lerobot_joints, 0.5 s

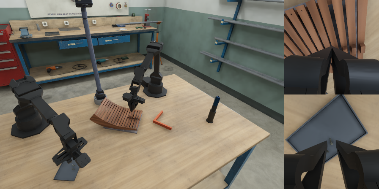R joints 23 33 76 1 82 0, 477 -287 47, -19 -7 -98, -40 92 1, 14. L joints 56 8 112 1 44 -3, 292 125 72, 15 -23 -96, 85 53 0, 0. Camera 1048 -253 751, -72 43 -54, 49 87 4
{"right_j1.pos": 23.5, "right_j2.pos": 33.2, "right_j3.pos": 76.2, "right_j4.pos": 0.6, "right_j5.pos": 82.4, "right_j6.pos": -0.4, "right_grip.pos": 21, "left_j1.pos": 55.8, "left_j2.pos": 7.8, "left_j3.pos": 111.9, "left_j4.pos": 0.7, "left_j5.pos": 44.4, "left_j6.pos": -2.7, "left_grip.pos": 0}

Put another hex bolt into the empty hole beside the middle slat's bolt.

{"right_j1.pos": 23.4, "right_j2.pos": 33.8, "right_j3.pos": 76.8, "right_j4.pos": 0.0, "right_j5.pos": 81.8, "right_j6.pos": -0.1, "right_grip.pos": 21, "left_j1.pos": 55.8, "left_j2.pos": 7.8, "left_j3.pos": 111.9, "left_j4.pos": 0.7, "left_j5.pos": 44.4, "left_j6.pos": -2.7, "left_grip.pos": 0}
